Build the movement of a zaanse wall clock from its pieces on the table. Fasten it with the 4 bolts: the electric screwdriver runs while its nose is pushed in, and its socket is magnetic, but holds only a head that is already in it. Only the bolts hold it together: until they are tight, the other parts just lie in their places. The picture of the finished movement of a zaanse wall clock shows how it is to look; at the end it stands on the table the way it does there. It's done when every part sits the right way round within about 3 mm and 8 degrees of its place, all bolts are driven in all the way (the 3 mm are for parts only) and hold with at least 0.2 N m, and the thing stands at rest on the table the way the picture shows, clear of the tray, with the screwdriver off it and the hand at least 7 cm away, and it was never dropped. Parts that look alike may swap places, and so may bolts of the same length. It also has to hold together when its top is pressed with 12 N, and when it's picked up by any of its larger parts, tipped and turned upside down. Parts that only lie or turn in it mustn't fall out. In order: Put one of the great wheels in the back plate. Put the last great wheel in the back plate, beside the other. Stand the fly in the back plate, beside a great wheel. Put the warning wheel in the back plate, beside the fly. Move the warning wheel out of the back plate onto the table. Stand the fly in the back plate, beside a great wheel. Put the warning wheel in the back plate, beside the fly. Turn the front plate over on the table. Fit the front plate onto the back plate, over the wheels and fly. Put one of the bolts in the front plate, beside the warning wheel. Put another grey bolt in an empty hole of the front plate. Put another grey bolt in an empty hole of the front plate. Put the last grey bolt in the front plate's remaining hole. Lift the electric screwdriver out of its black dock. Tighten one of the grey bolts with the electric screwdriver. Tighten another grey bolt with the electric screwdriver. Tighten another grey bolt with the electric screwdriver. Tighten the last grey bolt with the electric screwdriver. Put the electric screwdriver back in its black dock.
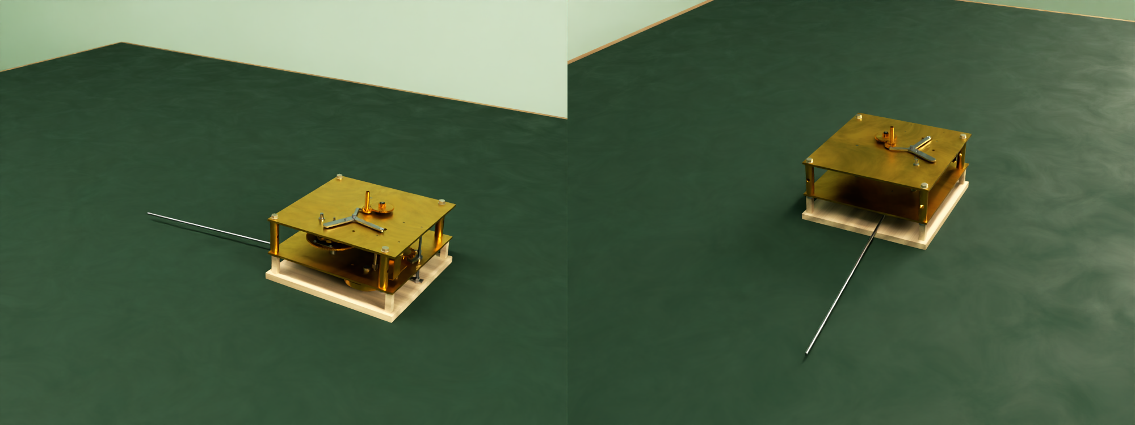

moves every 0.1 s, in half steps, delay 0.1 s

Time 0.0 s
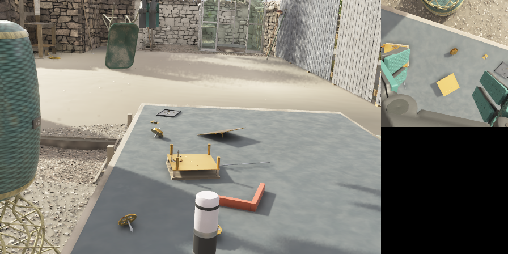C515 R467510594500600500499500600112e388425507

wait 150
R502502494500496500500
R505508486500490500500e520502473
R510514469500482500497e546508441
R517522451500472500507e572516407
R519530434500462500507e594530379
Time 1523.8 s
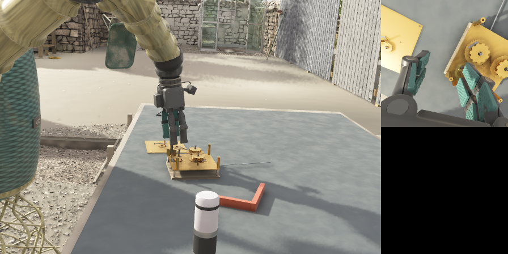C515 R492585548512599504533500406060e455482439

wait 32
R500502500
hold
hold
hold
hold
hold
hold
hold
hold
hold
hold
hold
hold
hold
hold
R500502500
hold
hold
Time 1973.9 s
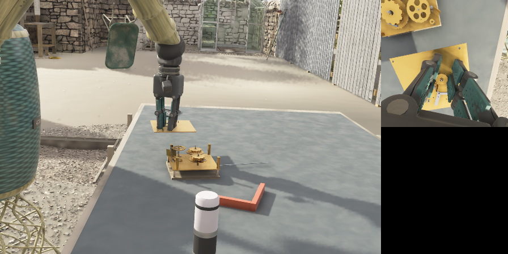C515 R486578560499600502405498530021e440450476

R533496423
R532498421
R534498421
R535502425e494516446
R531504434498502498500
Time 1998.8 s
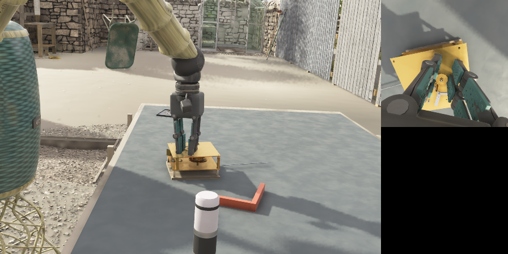C515 R501585524502600498405503531021e438456450

hold
hold
hold
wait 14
R500500500500500496500
R500500500500498494500
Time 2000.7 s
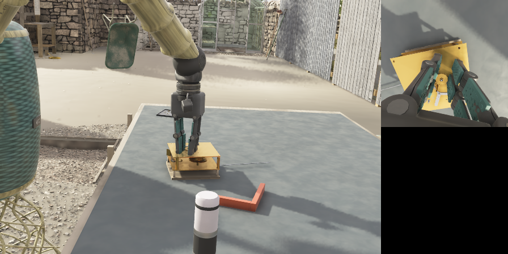C515 R501585524503600498405503531021e438456450

R500500500499498492500
R500498500499498492500
R498498500501500492500
R498498500501500490500
R498498500499500492500
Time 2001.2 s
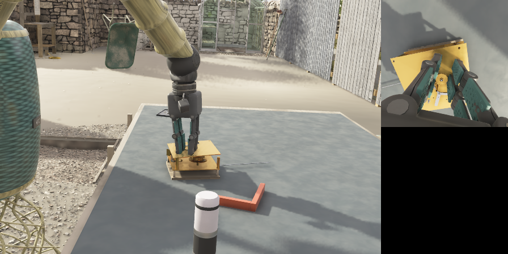C515 R501585524509600500405509530021e435454451

R500498500500502494500
R500500500500504498500
R502500500498502500500
R502500502498500502500
R502502502498500502500
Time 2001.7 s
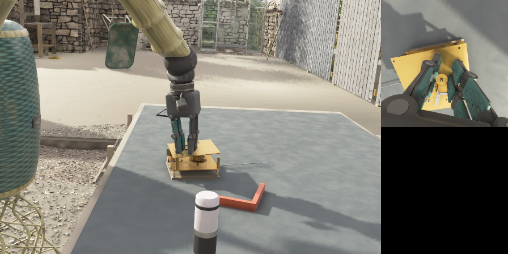C515 R501584524511599499406510531021e434452452

hold
hold
R500502502498500502500
R502502502498500506500
R502502500498500506500
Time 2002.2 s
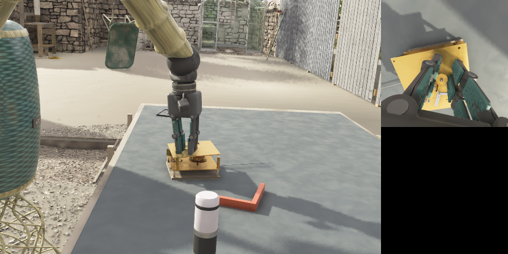C515 R501585524507600499405507531021e435454452

hold
R500500502
hold
hold
hold
hold
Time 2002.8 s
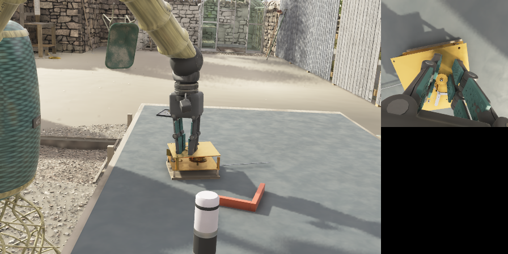C515 R501585524505600499405505531021e437455451

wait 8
R500502500498502502500
R500502500496502504500
hold
hold
R500502500
hold
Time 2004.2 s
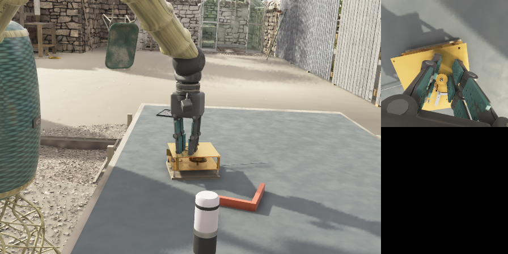C515 R501585524503600498405503531021e438455451

hold
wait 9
R500502500498500496500
R500500500498498494500
R498500500499498492500
R498500500499500492500
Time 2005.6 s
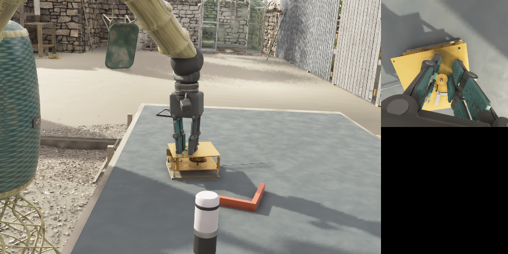C515 R501585524505600498405506531021e437455452

R498498500499500490500
R498498500499500490500
R498498500499500492500
R498500498500502496500
hold
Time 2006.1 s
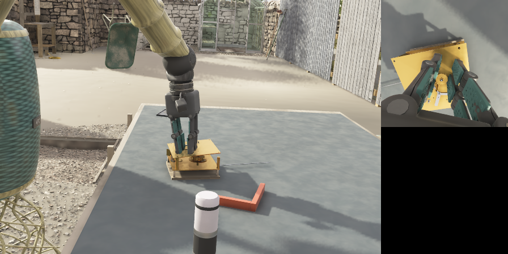C515 R501584524512599499406512531021e433451453

hold
R500502500498500502500
hold
R500502500498500502500
hold
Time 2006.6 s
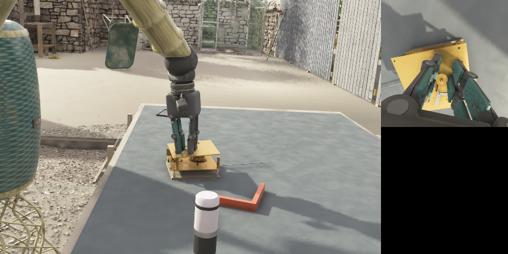C515 R501585524510599499406510532021e434452453

R500502500498498502500e508508499
R500502500496498506500
R500502500496500506500
hold
hold
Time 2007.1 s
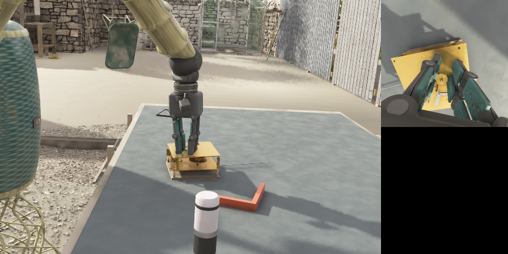C515 R501585524506600498405506531021e436454452

hold
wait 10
R500502500
R502502502498500502500
R502502502496500504500
hold
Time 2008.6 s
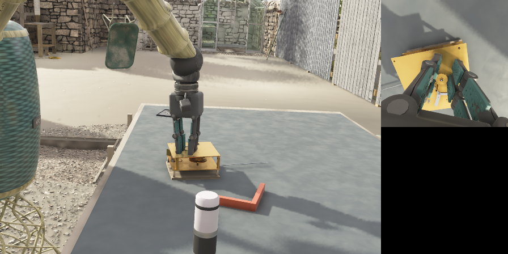C515 R501585524504600497405505531021e437455452

hold
hold
hold
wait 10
R500500502498500496500
R500500502498500494500
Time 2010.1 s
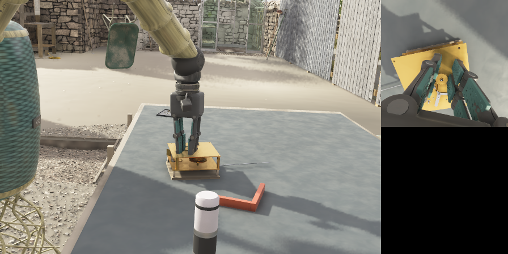C515 R501585524504600497405504531021e437455452

R500500502499498492500
R498500502501500492500
R498498500501500490500
R498498502499500490500
R498498502499502492500
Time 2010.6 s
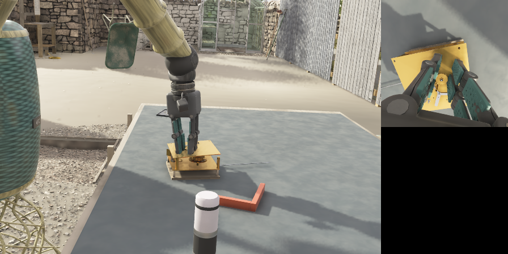C515 R501584524511599498405511531021e434452453

R500500500
hold
R500500500498502500500
R502500502
R502502502498500502500
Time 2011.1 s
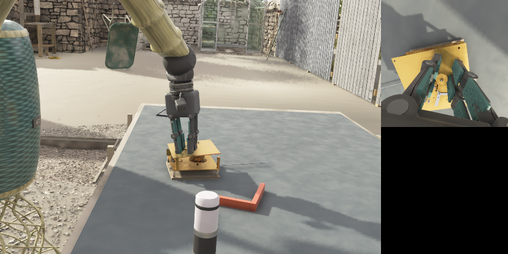C515 R501584524512599498406512532021e433451454

hold
hold
R500500502498500500500
R502502502496500506500
R502502502498500506500
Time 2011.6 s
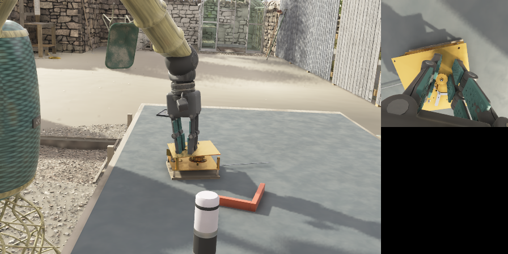C515 R501584524509600497405509531021e434452454

hold
R500502502
hold
hold
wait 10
R500500500498502496500
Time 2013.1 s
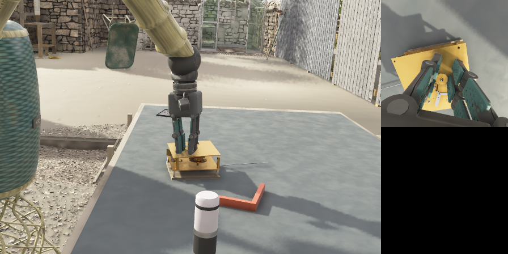C515 R501585524507600497405508531021e436453454

R498500500497502492500e491488515
R498498500499500490500
R498498500501500490500
hold
hold
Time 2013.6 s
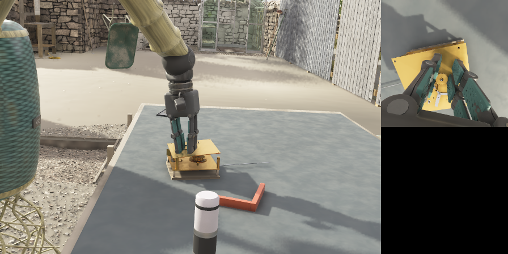C515 R501584524514599497406514532021e433450455

hold
hold
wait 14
R500500500
R500502498500502498500
R500502498500504498500
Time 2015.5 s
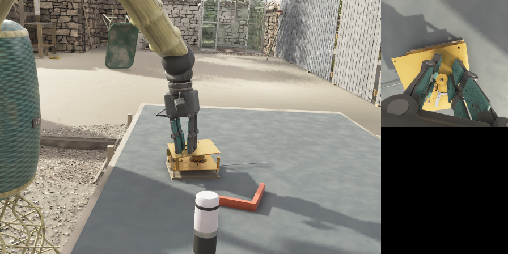C515 R501584524513599497406514532021e433450455

hold
R500502500498500500500
R500502500498498502500
R500502500498498502500
R500502500
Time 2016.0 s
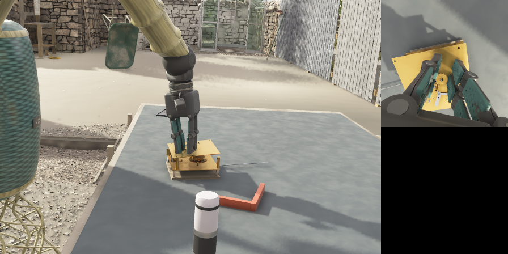C515 R501584524512599497406512533021e433451454

R500502500498500500500
R502502500498500504500
R502504500498500506500
R500502500498500504500
hold
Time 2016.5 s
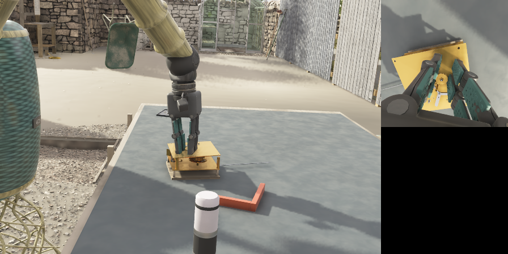C515 R501585524508600497406508532021e435453453

hold
hold
hold
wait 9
R500502500498500502500
R502502502498498504500
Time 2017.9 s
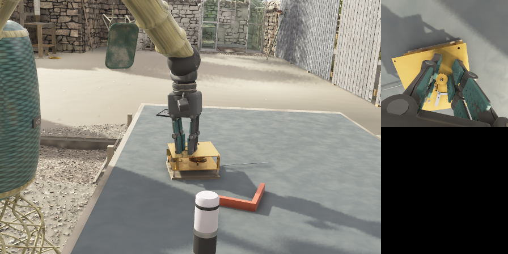C515 R501585524507600497406508532021e435453454

hold
hold
hold
hold
hold
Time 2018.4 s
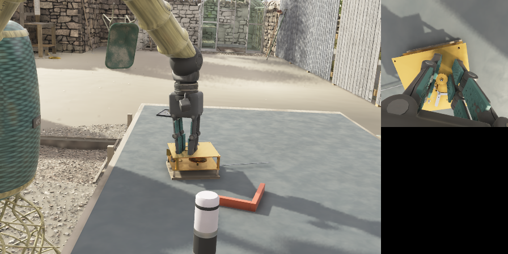C515 R501585524505600497405506532021e437454453

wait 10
R500500500498500496500
R498498500499500492500
R498498502499500490500
R498498500499500490500
R498498500501500490500
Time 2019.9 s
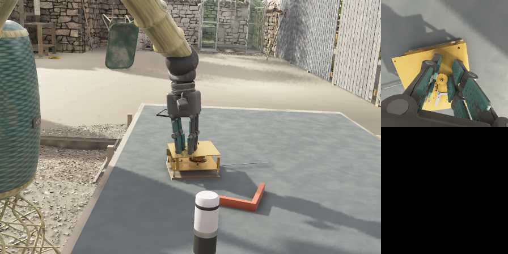C515 R501584524510599497406511532021e435452454

R498498500501500492500
R500500500500502494500
R500500500
R500500500498502500500
R500502500498500502500
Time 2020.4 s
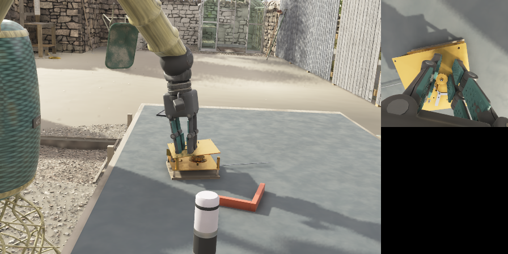C515 R500584524515599498407515532021e432449456

R502502502498500502500
R502502502498500502500e508508497
hold
R500500500498500500500
R502502500498500504500
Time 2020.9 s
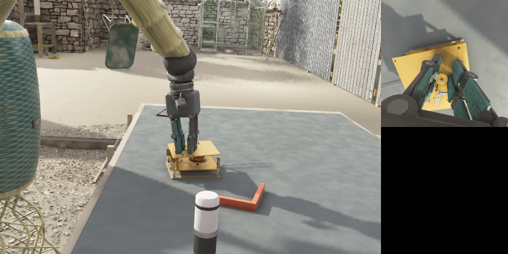C515 R501584524511599497406512532021e434452454

R502502500498500506500
hold
hold
hold
hold
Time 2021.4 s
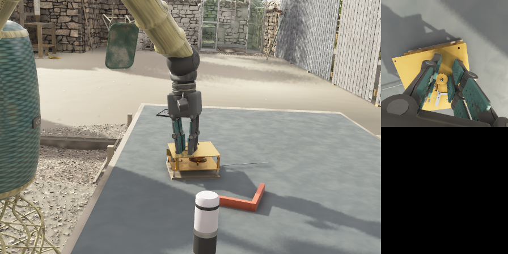C515 R501585524508600497406509532021e435453453

hold
hold
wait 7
R500500500498500500500
R500502502498500502500
R500502502498500504500
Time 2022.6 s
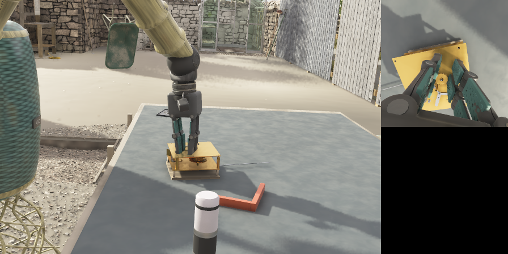C515 R501585524508600496406508532021e435453453

hold
hold
hold
hold
hold
hold
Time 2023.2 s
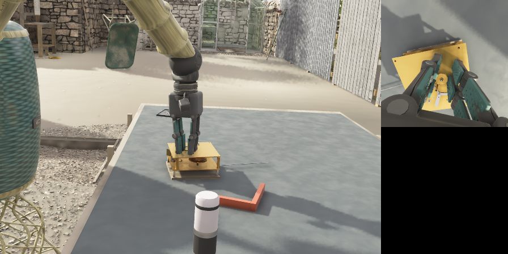C515 R501585524506600496405507532021e436454453

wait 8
R500502500500500498500
R500500500500500494500
R500500500499498492500
R498498502499498492500
R498498500499500490500
R498498500499500490500
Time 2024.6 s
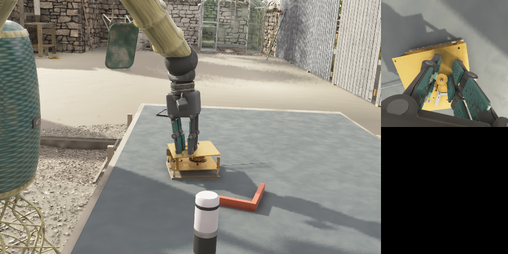C515 R501585524511599497406511531021e434452454

R498498500499502492500
R498500500500504494500
hold
R500502500498502500500
R502502500498502502500
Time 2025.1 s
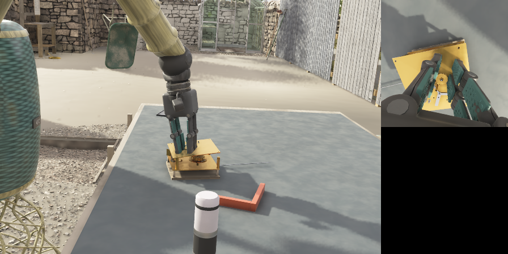C515 R500584524516599497407516533021e431449456

R502502502498500502500
R502502502498498502500
hold
R500502502498500500500
R500502502498500504500
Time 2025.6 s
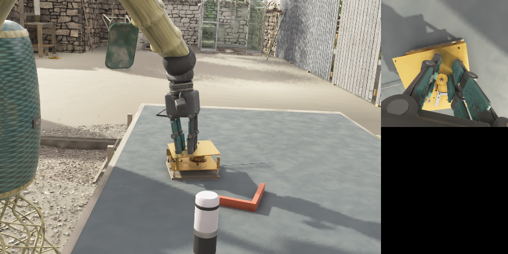C515 R501584524512599497406512532021e433451455

R500502502498500506500
hold
hold
hold
hold
